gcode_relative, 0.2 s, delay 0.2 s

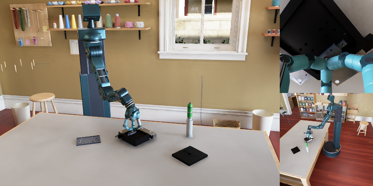R 594 164 818, 0 0 -100, -73 -69 0, 1, tips 0 -8 136, 9 5 136, -7 4 136. Base. Camera 2071 -161 1548, -92 24 -30, 26 97 -3

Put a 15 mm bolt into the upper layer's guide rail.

G91 G1 X0.0 Y0.0 Z-0.6 A0.0 B0.0 C0.0 S0.2
